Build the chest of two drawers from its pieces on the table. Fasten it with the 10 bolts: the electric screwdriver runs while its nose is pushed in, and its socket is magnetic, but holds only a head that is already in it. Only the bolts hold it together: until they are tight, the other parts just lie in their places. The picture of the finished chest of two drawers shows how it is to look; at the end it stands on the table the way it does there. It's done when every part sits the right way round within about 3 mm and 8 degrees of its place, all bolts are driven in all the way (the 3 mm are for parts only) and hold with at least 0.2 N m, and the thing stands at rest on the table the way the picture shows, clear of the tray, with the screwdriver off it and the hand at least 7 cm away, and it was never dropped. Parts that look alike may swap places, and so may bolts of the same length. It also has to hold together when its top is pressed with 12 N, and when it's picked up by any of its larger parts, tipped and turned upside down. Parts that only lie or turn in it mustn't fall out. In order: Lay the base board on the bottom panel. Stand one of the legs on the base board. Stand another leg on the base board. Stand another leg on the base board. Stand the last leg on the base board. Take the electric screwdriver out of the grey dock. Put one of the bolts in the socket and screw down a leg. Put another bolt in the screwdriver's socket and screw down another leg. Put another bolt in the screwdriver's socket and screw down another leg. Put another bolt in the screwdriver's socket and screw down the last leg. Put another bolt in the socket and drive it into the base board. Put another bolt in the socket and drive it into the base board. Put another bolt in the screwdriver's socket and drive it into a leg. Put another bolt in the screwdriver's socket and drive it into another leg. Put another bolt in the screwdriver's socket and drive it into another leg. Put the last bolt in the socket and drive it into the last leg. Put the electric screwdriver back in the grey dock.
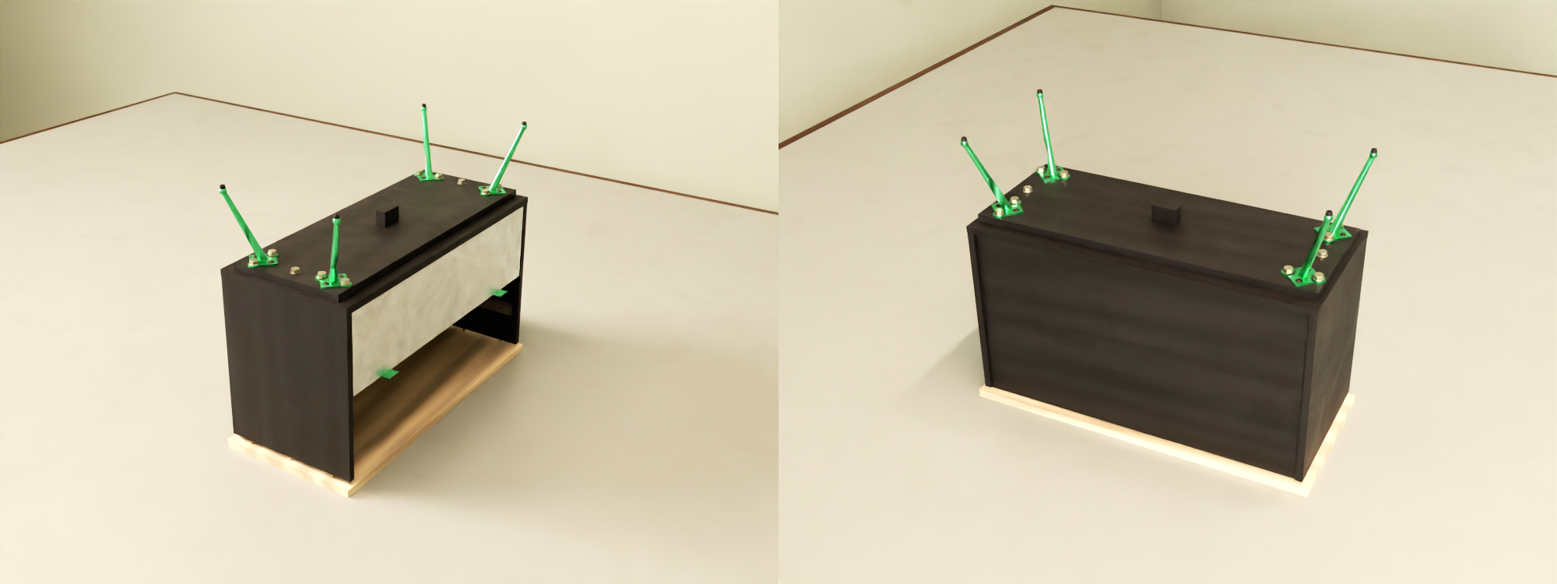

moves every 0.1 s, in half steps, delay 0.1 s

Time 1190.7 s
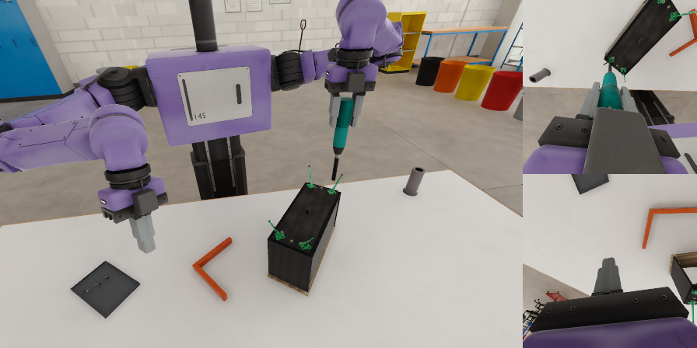C534 R440597325502596473562520575000e359557362 L546563386501600500400501501037e592530452

R411536500509580488500
R413536501509580490500
R414540503507580491500
R415542507505580492500
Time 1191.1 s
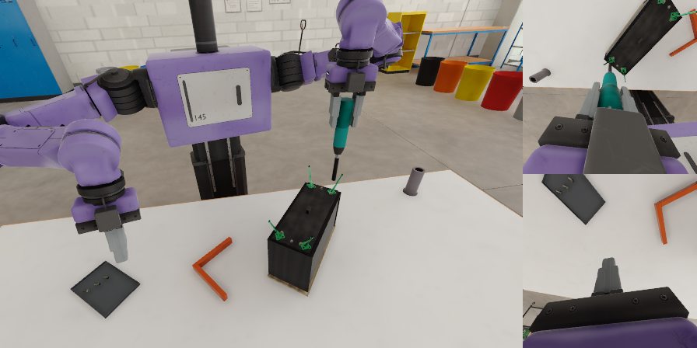C534 R427603325498597478590512542000e351554370 L546563386501600500400501501037e592531452

R415544512505580492500
R416546513503580490514
R418548515503580490507
R421552516502582493497
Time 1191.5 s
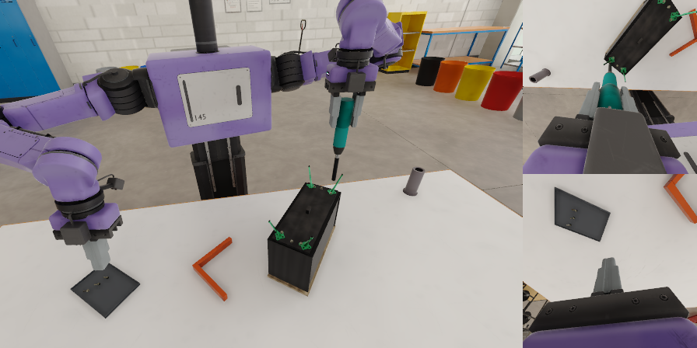C534 R412610326493598483600506495014e343551380 L546563386501600500400501501037e592531452

R423554515502582493500
R423558517502582493504
R423560517502580493500
R422564520500580494505
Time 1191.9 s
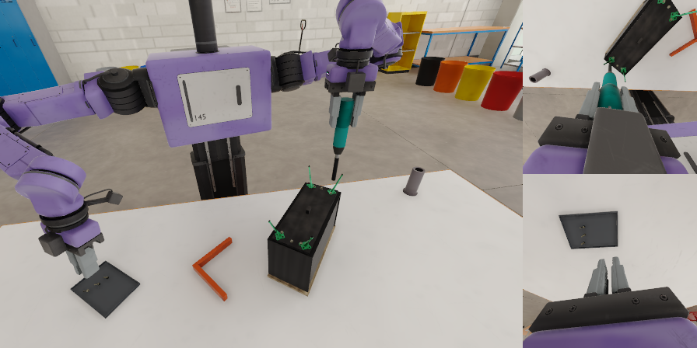C534 R402618328491599488590503457012e340549385 L546563386501600500400501501037e592531452

R420566520501580496500
R423568521499580496505e487480530
R427566522499576496500
R435564521499570496500
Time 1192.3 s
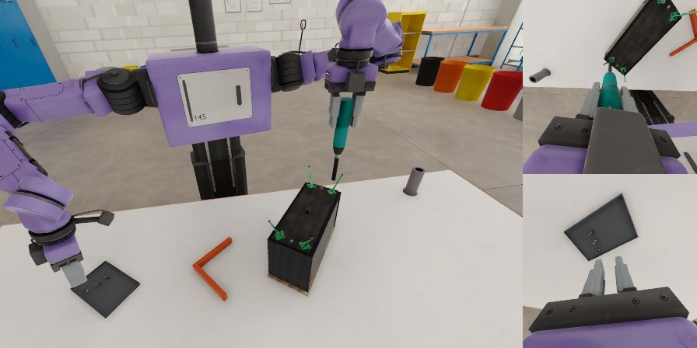C534 R389628331490599492564501423022e337547390 L546563386501600500400501501037e592531452

R453564517499550498500
R472560510499530498500
R487542505
R495524504
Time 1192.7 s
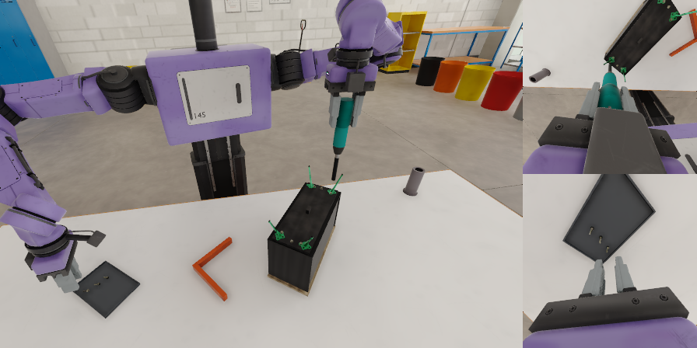C534 R381638334489599495537500407022e336546392 L546563386501600500400501501037e592530452

hold
hold
R500500500500500500500
hold
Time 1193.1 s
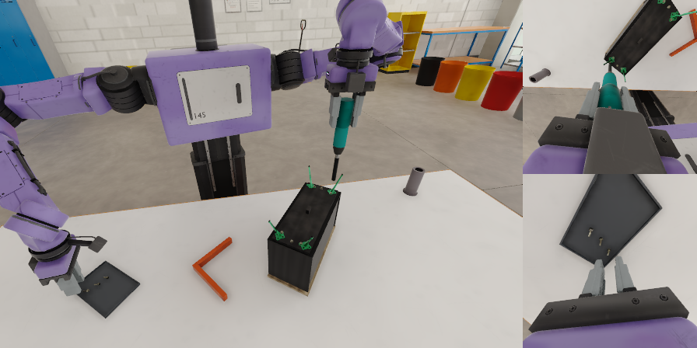C534 R380641334489599495535500406022e337546392 L546563386501600500400501501037e592530452

hold
hold
hold
hold
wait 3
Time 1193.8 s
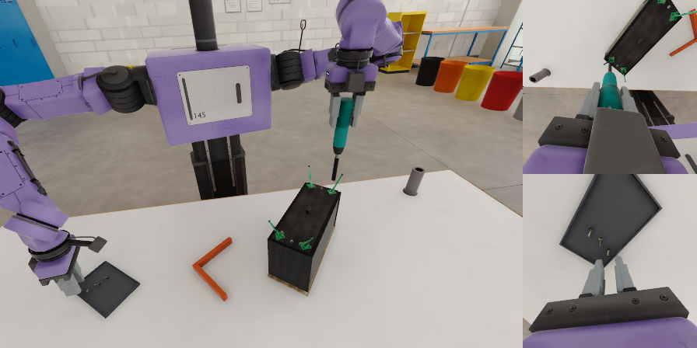C534 R380641334489599496535500406022e337546391 L546563386501600500400501501037e592530452

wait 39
R503504501499504503493
R507510502497510510500
R510518503496514512497
R510522503495514515500
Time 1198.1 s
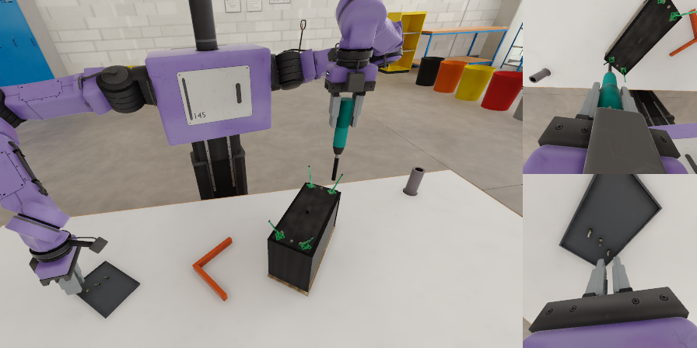C534 R381642334488599495533500406015e337547391 L546563386501600500400501501037e592530452

R508524504495512510500
R505524502
R501518504499504503500
R501512502
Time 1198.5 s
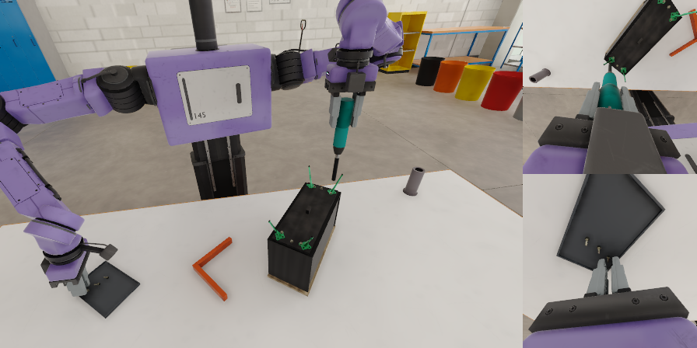C534 R382645334481598494527499404012e339549387 L546563386501600500400501501037e592530452

hold
hold
hold
R498500501500500500488
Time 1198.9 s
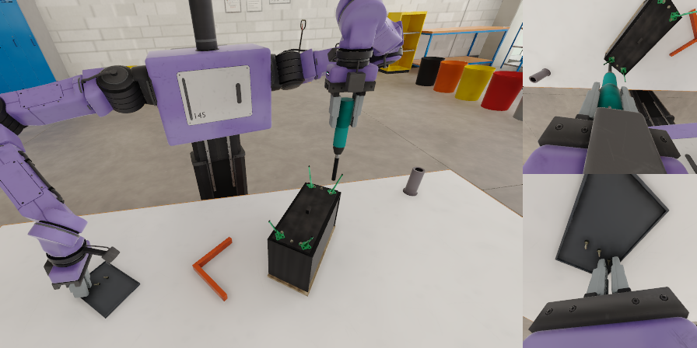C534 R382647334481598494526500403012e339550387 L546563386501600500400501501037e592530452

hold
hold
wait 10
R500494500
R502486499
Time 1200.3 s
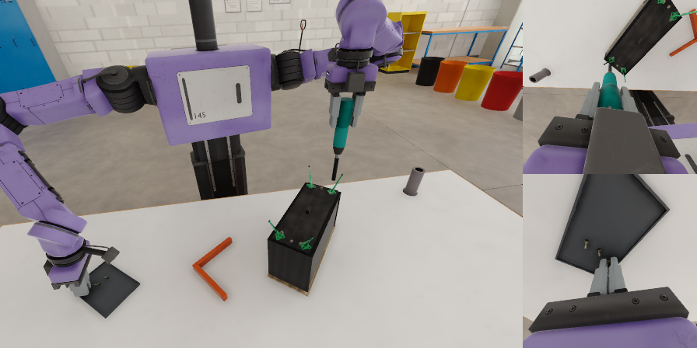C534 R382647334481598494526500403006e339550387 L546563386501600500400501501037e592530452

R506484498500494500500
R512486498500484500500
R521492499500472500500
R529496498500460500500
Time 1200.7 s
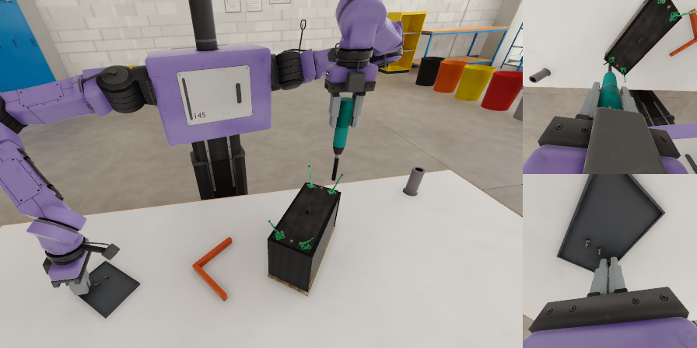C534 R383645334481598494530500405006e339550387 L546563386501600500400501501037e592530452

R535500498500452500500
R538500499500448500500
R538500499500450500500
R536500500500454500500
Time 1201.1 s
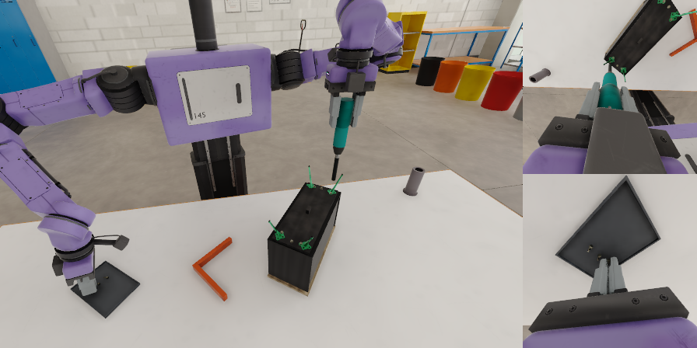C534 R388645334483598489553500415006e339550386 L546563386501600500400501501037e592530452

R532502499500462500500
R523506500500472500500
R513512502500482500500
R507516502
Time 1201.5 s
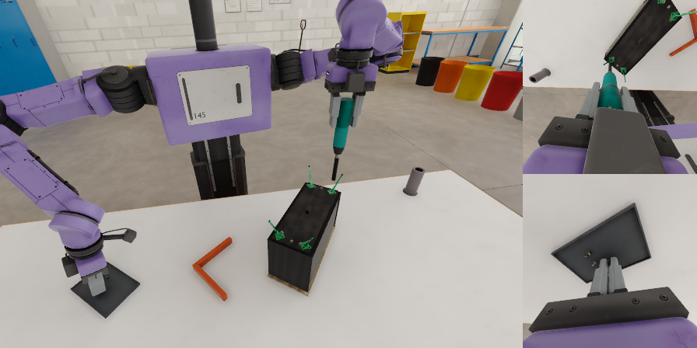C534 R393645334486598486569500428006e340551385 L546563386501600500400501501037e592530452

R503514501
R500508500500498500514
R500502500500500500508
hold
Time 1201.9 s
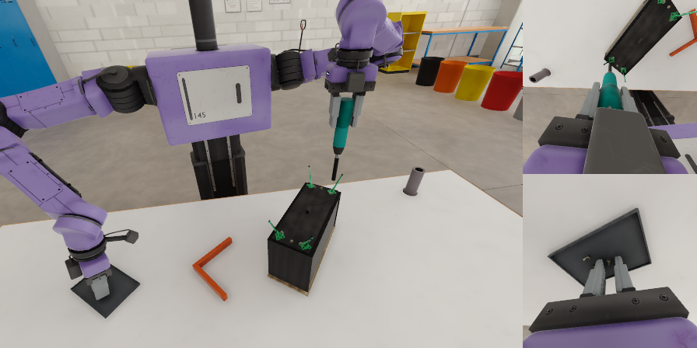C534 R394647334486598485571500429019e341552384 L546563386501600500400501501037e592530452

hold
hold
R500490500501504497500
R498478501502508495505
R494472500505518492500
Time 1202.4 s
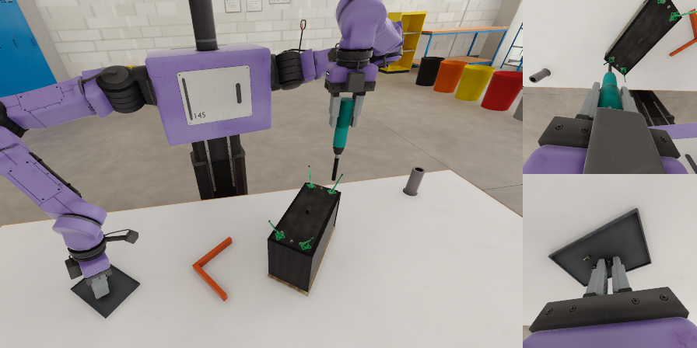C534 R394646334486598486570500429016e341552384 L546563386501600500400501501037e592530452

R491474499510530488503
R489482500512534485500
R490488497514534484500
R491492499510526488500
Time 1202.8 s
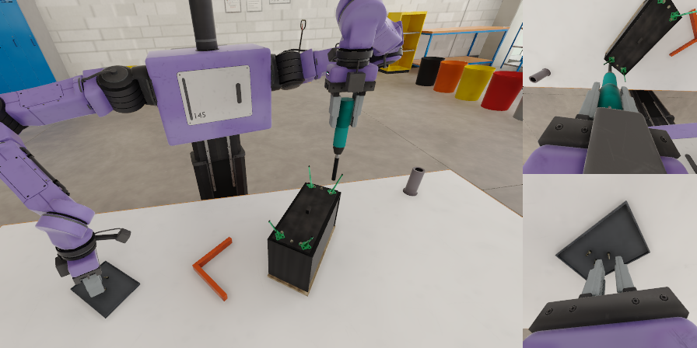C534 R393642334491599492559499419022e339550386 L546563386501600500400501501037e592530452

hold
hold
hold
R500500500
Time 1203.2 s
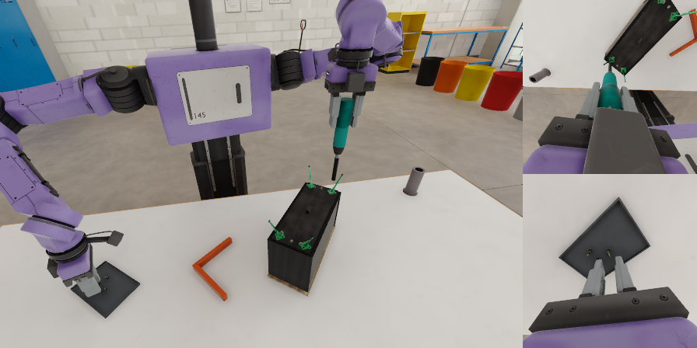C534 R392642334495600497551500414022e339549387 L546563386501600500400501501037e592530452

hold
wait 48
R500500500500500500490
R500506500
R502516499500498500500
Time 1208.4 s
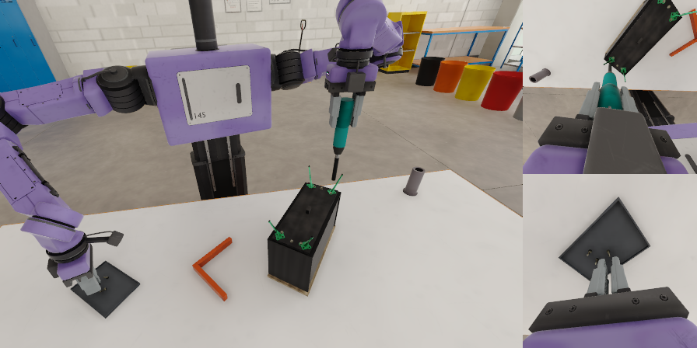C534 R392642334495600497552500414012e339549387 L546563386501600500400501501037e592530452

R502524499500496500500
R501528502
R501528502
R498524501498498501503
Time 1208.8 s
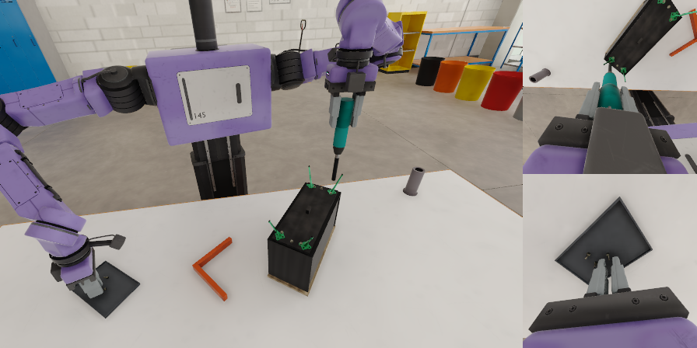C534 R392645334495600497553500415012e340550385 L546563386501600500400501501037e592530452

R498516501
R498510501500500500496
R498504501
hold
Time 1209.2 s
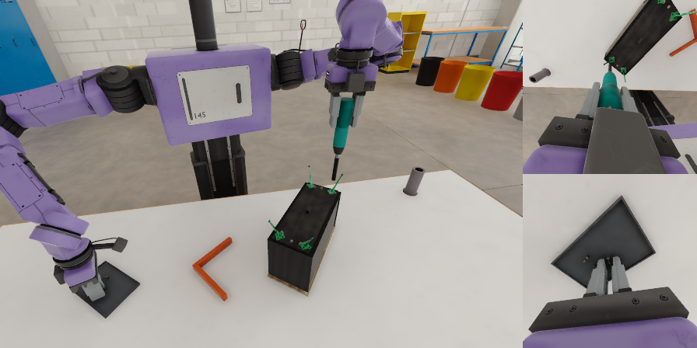C534 R392648334495600496553500415009e340551385 L546563386501600500400501501037e592530452

hold
R498504501500500500491
hold
hold
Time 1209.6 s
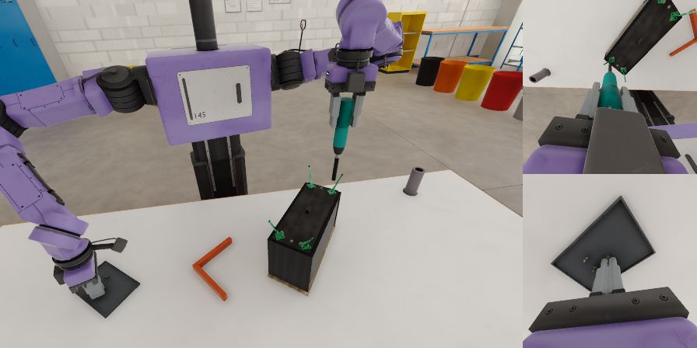C534 R392648333495600496553500415002e340551384 L547563386501600500400501501037e592530452

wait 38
R498502501
R498486501 L498482501
R499464503 L498460501
R519442506505498492500 L488442496
R551432511514496480500 L474436486498498501500
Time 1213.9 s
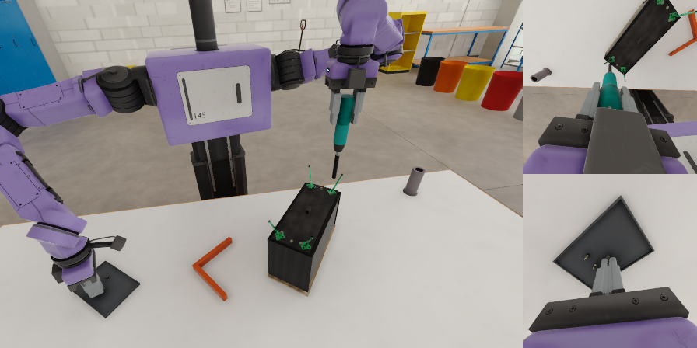C534 R392645334495600496553500415002e340551385 L546560386501600500400501501037e592529452

R586430516525494470500 L447446470497496499500
R614434516534492460500 L417460451497494499500e470450417
R630434519541490453500e524518460 L395474438499492498500
R635430520541490449500 L382480432499492498500
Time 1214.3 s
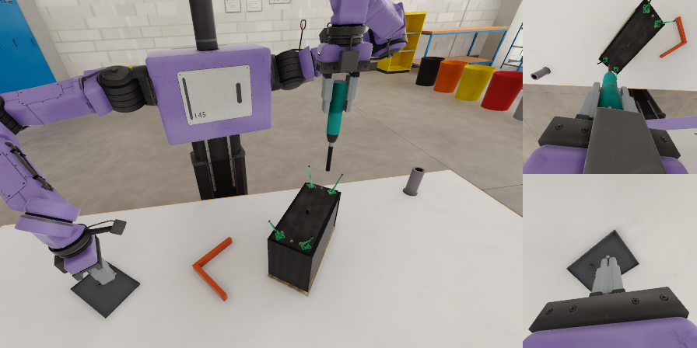C534 R405634336510599509556502417002e340549385 L538552381502600499400502499037e589522445

R637428525543490448500 L379482431497492499500
R638426525541490449500 L379480431
R640426524541490449500 L380480433496494501500e424456400
R642424521541490449500e550530444 L380480433498492501500
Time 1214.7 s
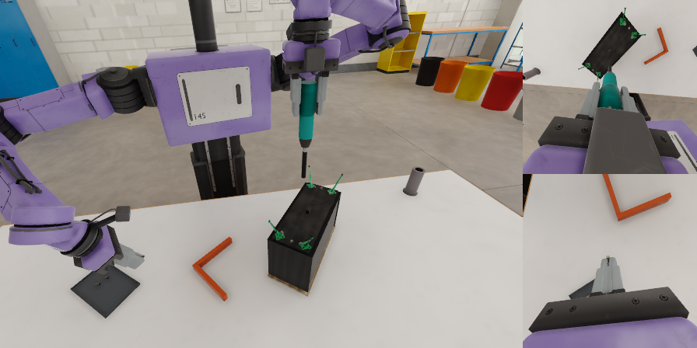C534 R426623340534589531561504421002e345552377 L520549370503600499400503495037e580514428

R639424520543492448500 L379480431498492501500
R635426521543492448500 L379480431498492501500e399472415
R629424522543492448500 L377478430499494503500
R627422522541490449500e565542455 L375480430499494503500
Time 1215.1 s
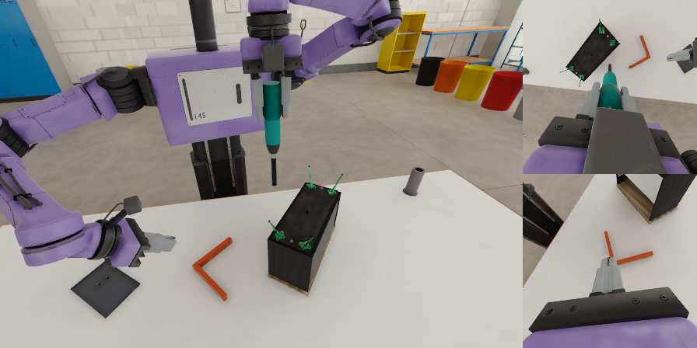C534 R447611343554567551566504425002e353557368 L501546360503600499400503491037e566508414

R622422520539490450500 L380482433499494503500
R615426518538492452500 L388486438501494502500e386492443
R601436515534494458500 L410498450501494502500
R582446511528496466500 L435514466
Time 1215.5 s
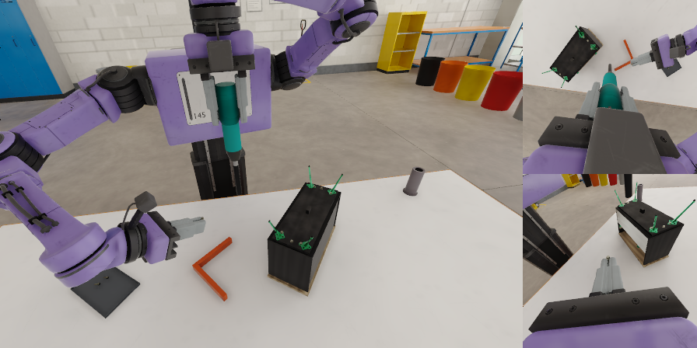C534 R466599345564539566571502430002e364563361 L482543349502600500401502488037e547504403

R558462507517498477500 L461520480
R534478505
R514490503504500494500
hold
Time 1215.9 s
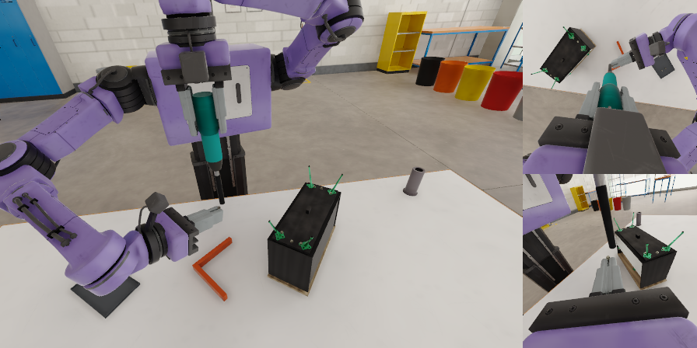C534 R475594346567524570572500431002e371567358 L476546346502600500401502486037e539506399

hold
hold
hold
hold
L501498502
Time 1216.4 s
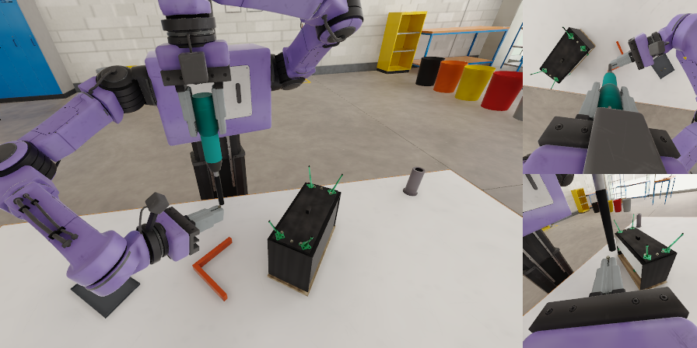C534 R475593346567523570572500431002e371567358 L476546346502600500401502487037e539506398

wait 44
L499498503
L494504506500504500500
L489508510500506500500
L487514511500508500500
